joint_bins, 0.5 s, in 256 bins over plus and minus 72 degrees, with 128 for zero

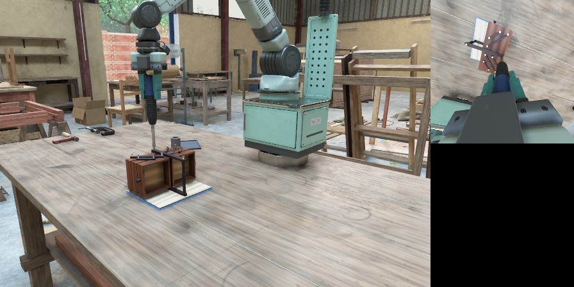R joints 6 33 -10 93 6 55 -50, 499 -148 288, 0 0 -100, 52 -85 0, 31. Camera 1030 668 389, -68 -69 -26, -71 70 -1

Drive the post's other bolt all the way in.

126 127 128 129 128 129 131 1
